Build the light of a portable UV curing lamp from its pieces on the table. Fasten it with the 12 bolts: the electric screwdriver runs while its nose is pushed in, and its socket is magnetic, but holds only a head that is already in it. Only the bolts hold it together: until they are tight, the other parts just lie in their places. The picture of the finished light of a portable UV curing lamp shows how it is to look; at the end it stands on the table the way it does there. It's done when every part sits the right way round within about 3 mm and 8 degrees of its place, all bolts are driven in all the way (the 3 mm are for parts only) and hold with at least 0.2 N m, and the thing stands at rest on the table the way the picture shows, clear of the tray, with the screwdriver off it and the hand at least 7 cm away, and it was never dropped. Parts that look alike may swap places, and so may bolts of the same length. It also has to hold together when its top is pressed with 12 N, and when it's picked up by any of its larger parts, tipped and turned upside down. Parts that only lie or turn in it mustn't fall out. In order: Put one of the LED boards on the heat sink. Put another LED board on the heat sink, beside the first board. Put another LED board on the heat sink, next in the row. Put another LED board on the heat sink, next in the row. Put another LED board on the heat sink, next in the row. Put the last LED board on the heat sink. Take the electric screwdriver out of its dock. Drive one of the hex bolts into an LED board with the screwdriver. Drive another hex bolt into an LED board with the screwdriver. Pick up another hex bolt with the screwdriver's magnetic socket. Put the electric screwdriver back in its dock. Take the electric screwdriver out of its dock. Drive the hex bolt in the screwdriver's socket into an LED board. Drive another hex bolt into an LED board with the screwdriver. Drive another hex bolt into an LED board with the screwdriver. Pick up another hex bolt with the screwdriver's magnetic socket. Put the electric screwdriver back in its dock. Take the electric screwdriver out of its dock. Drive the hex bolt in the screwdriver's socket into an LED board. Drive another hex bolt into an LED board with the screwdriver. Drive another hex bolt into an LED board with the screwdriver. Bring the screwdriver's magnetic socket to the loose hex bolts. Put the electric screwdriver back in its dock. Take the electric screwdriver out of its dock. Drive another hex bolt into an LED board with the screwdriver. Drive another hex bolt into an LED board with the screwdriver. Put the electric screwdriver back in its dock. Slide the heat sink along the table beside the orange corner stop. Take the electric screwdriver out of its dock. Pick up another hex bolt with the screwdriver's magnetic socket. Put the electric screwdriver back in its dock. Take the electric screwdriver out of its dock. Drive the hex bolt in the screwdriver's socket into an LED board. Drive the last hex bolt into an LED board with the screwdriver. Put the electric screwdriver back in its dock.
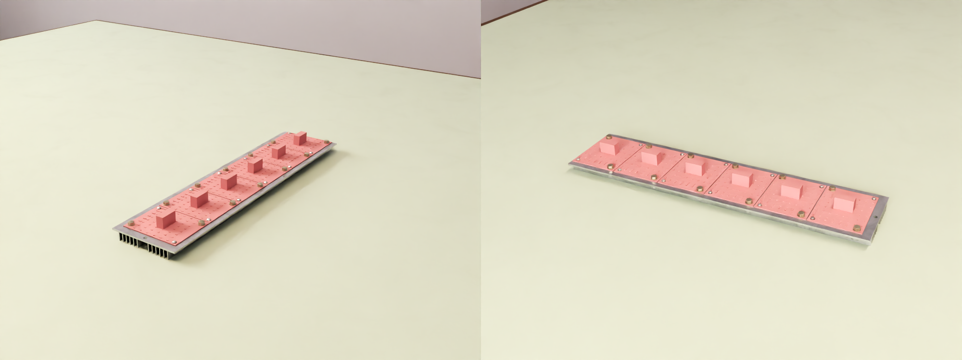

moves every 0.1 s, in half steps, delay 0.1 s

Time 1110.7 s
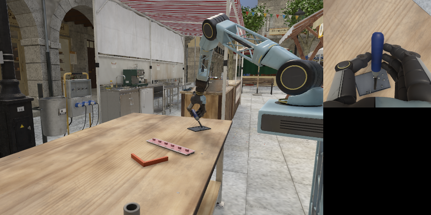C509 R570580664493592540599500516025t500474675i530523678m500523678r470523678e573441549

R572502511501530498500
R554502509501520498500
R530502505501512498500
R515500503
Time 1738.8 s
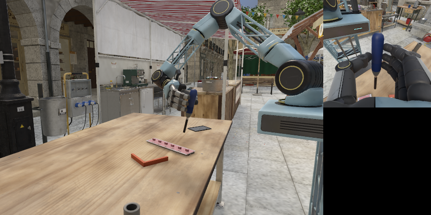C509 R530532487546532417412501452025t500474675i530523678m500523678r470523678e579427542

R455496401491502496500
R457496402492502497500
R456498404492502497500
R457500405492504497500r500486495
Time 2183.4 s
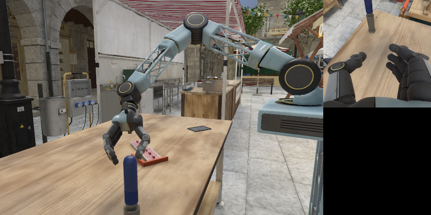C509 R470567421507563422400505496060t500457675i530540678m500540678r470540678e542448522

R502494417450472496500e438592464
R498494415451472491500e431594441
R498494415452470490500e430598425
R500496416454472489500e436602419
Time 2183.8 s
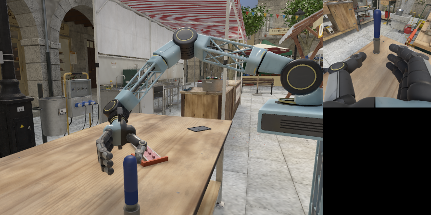C509 R470564403527532409404503472060t500457675i530540678m500540678r470540678e529466515

R504498421461476486500
R506500430468480486500
R507500445478486490500
R506502461487492494500
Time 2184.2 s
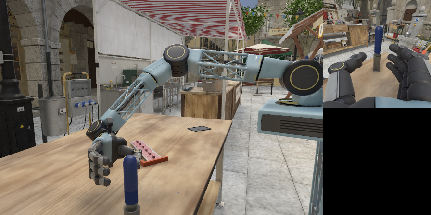C509 R471563388544505411410501456060t500457675i530540678m500540678r470540678e518486500

R503500478492496497500
R501500491
hold
hold
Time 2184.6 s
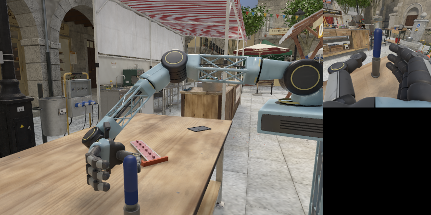C509 R472563384547500412412500453060t500457675i530540678m500540678r470540678e516493496

R500500500
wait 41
R501500498
R502498497
R508498488
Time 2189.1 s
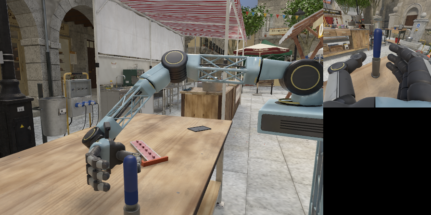C509 R472563383547500412412500453060t500457675i530540678m500540678r470540678e516493496

R513496477
R518496466
R521496457
R521498457
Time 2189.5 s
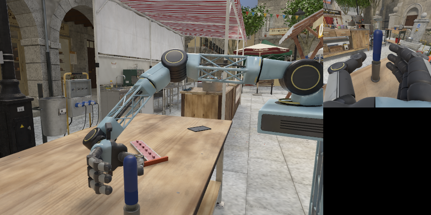C509 R475563378547500412412500453060t500457675i530540678m500540678r470540678e516492495

R521498461
R518498469
R515498474
R512500479e497494486
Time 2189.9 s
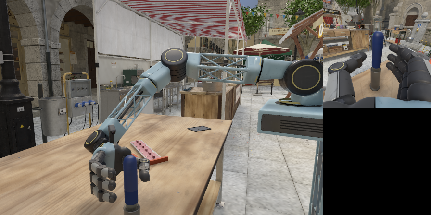C509 R479562370547500412412500453060t500457675i530540678m500540678r470540678e515491492

R508500488
R503500495
hold
hold
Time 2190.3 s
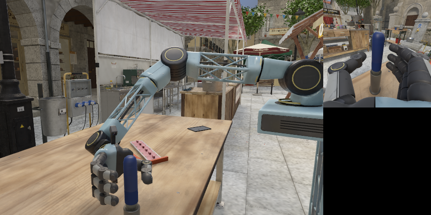C509 R480562367547500412412500453060t500457675i530540678m500540678r470540678e515490490

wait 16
R503500499r500499500
Rt500504500i500496500m500496500r500496500
Rt500507500i500493500m500493500r500492500
Rt500510500i500490500m500490500r500490500
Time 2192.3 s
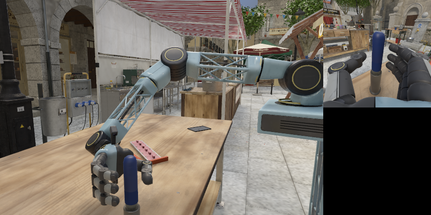C509 R481562367547501412412500453057t500458675i530539678m500539678r470538678e515490490

Rt500511500i500489500m500489500r500488500
Rt500511500i500489500m500489500r500488500
Rt500511500i500489500m500489500r500488500
Rt500511500i500490500m500490500r500495500
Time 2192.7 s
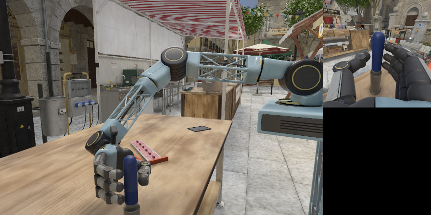C509 R481562367547501412412500453033t500470676i530526678m500526678r470525678e515490490

Rt500499500i500496500m500495500r500501499
Rt500506498i500498499m500498499r500495498
Rt500516494i500494497m500493497r500489497
Rt500527489i500489495m500489495r500484495
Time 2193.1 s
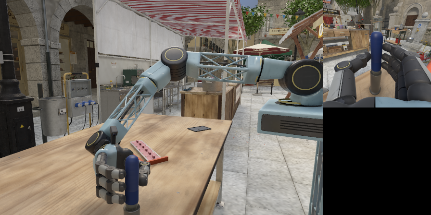C509 R480562367547501412412500453028t500472676i530522678m500523678r470524678e515490490

Rt500526489i500488496m500487495
Rt500526489i500487496m500486495r500484495
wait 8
R500498500
R500494500
R500478500
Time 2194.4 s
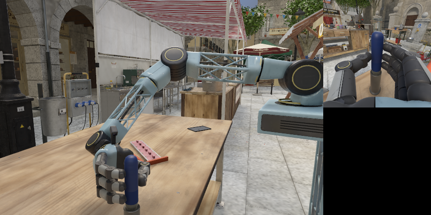C509 R480562367547501412412500453025t500474675i530522678m500523678r470523678e515490490

R501458498
R503438499
R501424498
R498420499
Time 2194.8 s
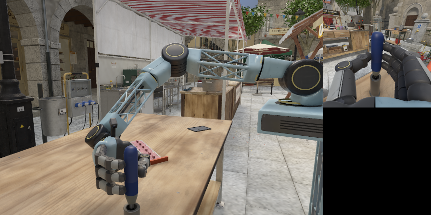C509 R481555367547501412412500453025t500474675i530522678m500523678r470523678e516485491

R498424499
R498430499
R502440501
R503458502
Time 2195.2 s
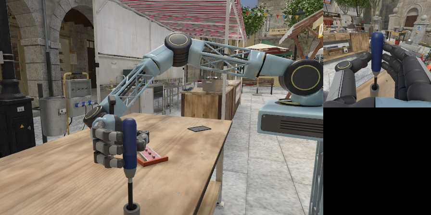C509 R480539366547501412412500453025t500474675i530522678m500523678r470523678e518474493

R502478501
R500492500
R500496500
hold
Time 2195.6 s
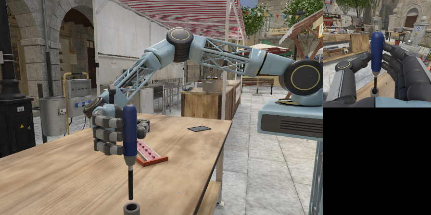C509 R480533367547501412412500453025t500474675i530522678m500523678r470523678e520470494

hold
hold
hold
hold
hold
hold
hold
hold
hold
hold
hold
hold
hold
hold
hold
hold
hold
hold
hold
hold
hold
hold
hold
hold
hold
hold
hold
hold
hold
hold
hold
hold
hold
hold
hold
Rr500485495
hold
hold
hold
hold
hold
hold
hold
hold
hold
hold
hold
hold
hold
hold
hold
hold
hold
hold
Ri500486495
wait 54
R502500504
R503500509
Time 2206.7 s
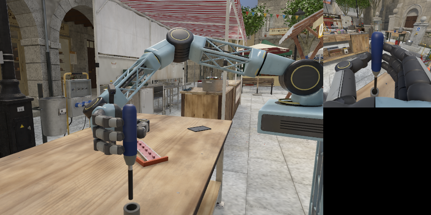C509 R480533367547501412412500453025t500474675i530522677m500523678r470523678e520470494

R509500523503502499500
R515498539506504502500
R527496561508506505500e531448544
R536496576510508507500
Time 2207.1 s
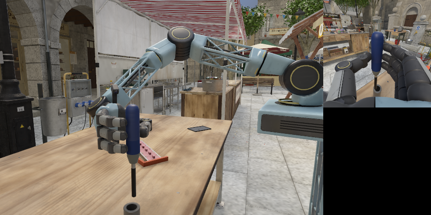C509 R482533371545502411411501455025t500474675i530522677m500523678r470523678e522467498

R539502583514512507500
R539508583519514508500
R541512580522514507500
R543516576522514507500t500525490
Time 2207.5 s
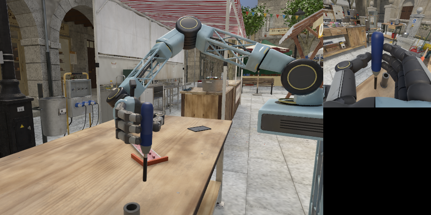C509 R490534388537514408407500463025t500474675i530522677m500523678r470523678e533453511

R540518577522514507500
R538520577520514506500e561432523
R537518579521514504500
R534514580523514505500
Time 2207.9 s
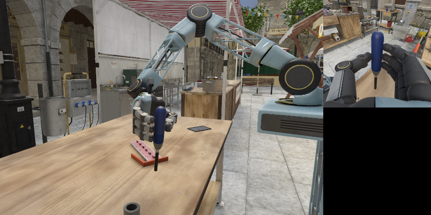C509 R498539405525530408403501474025t500474675i530522677m500523678r470523678e546438519

R534514582523514505500
R534516582522514503500
R532518579521514502500
R528520578522514503500
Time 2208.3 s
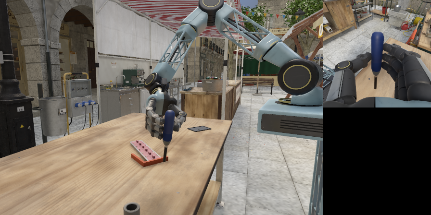C509 R505543422513545412401501486025t500474675i530522677m500522678r470523678e561424522

R525524579523514501500
R522526579523514501500
R520528583522516500500
R519524587522516500500
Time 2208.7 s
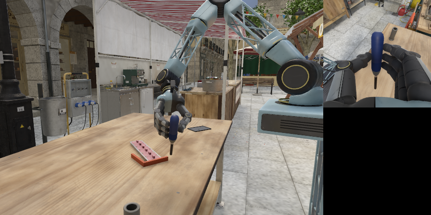C509 R511549440502559419400501497025t500474675i530522677m500522678r470523678e572415523

R522524586523514498500
R523522582523514498500m500486495
R517524588521520497500
R511522593519524496500e525478490
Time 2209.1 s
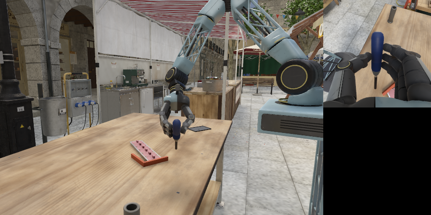C509 R515555458494571429400500509025t500474675i530522677m500522678r470523678e580409521

R504520596515530495500
R497516599511536498500
R498514604509540497500i500487496
R499510607509542497500
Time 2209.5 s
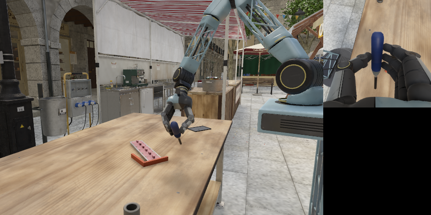C509 R516559479481578440405501531025t500474675i530522677m500522678r470523678e587406523

R497506610507542497500
R496504615507540497500r500485496
R495504614507540497500e522498507
R491504609505540496500
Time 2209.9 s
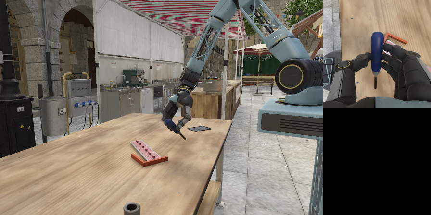C509 R515562504466581452419501559025t500474675i530522677m500522678r470523678e594405527

R494504611505538496500r500485495
R498506616505536496500
R502504614505536496500
R504504610505536496500
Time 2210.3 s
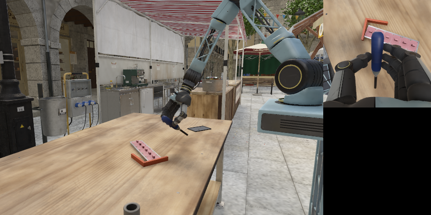C509 R513563528457583465439501579025t500474675i530522677m500522678r470523679e597406530

R502504609503536495500
R501504611503536495500
R502504609503534495500
R507502610503534495500
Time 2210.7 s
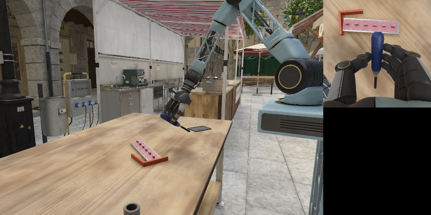C509 R514564553453586479462501593025t500474675i530522677m500522678r470523679e598408533

R513502611503534495500
R517502612503534495500
R517504612503532495500
R516508611502532494500
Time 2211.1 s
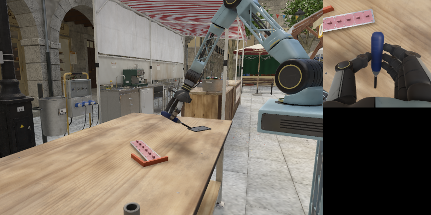C509 R516565577452588492486501599025t500474675i530522677m500522678r470522679e596410535

R515510608502532494500
R516510606502532494500
R521508607501532496500
R522506608501532496500e466530511
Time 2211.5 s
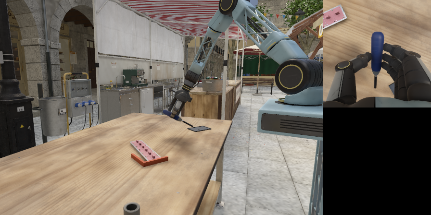C509 R520568601456590503510501599025t500474675i530522677m500522678r470522679e591416539

R527502609502532494500
R529500605502532494500
R531508599501530496500
R527520590501524496500
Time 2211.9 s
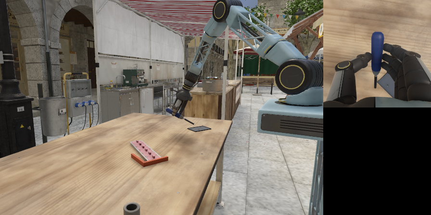C509 R525569625461591513533501594025t500474675i530522677m500522678r470522679e584423542

R519530573501518498500
R515536553501514498500
R515536536
R509532523503504499500
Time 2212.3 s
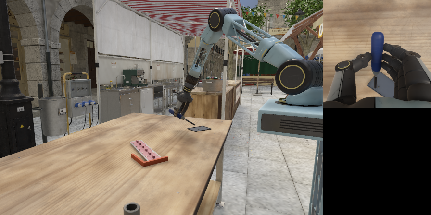C509 R530575641465592517547501588025t500474675i530522677m500522678r470522679e581432549

R507520512
R504508505500502500500
hold
hold
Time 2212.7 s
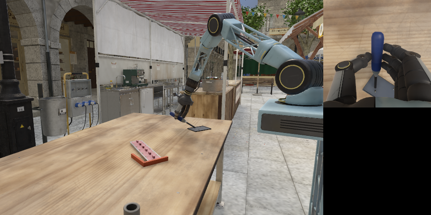C509 R532580645465592518548501588025t500474675i530522677m500522678r470522679e581437552

hold
hold
hold
hold
hold
hold
Rr500484494
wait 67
Rr500483493
hold
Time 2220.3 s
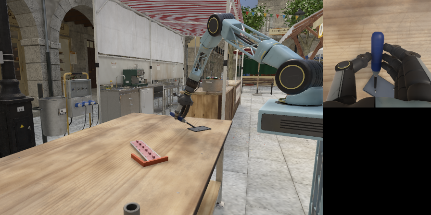C509 R532580645465592519549501587025t500474675i530522677m500522678r470522679e581437552

hold
Rr500484494
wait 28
R501500498
R504500498
R509502497499500497500
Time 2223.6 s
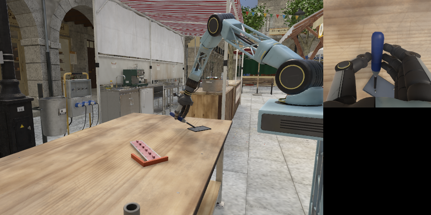C509 R532581644465592519549501587025t500474675i530522677m500522677r470522678e581437552

R514504493499498494500
R515508491
R510510492
R508510496
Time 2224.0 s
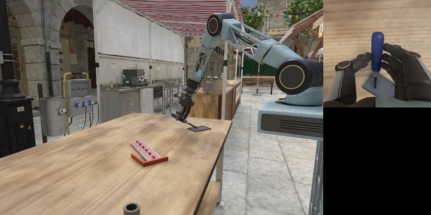C509 R535582643467593518548500588025t500474675i530522677m500522677r470522678e580437552

R506508494
R509502494
R510498492
R509498494
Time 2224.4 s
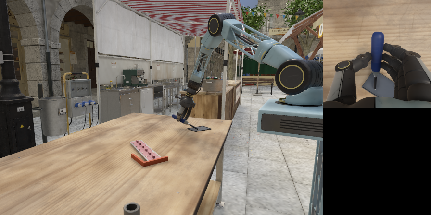C509 R536584642467593518548500588025t500474675i530522678m500522677r470522678e581437552

R512498493
R514498493
R514496493
R513496494
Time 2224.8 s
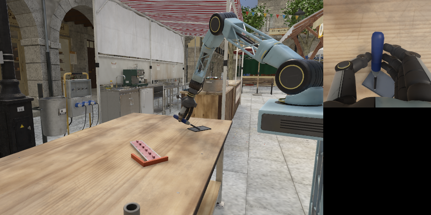C509 R539584641467593518548500588025t500474675i530522678m500522677r470522678e583435552

R514498493
R514498493
R514498497
R513500502
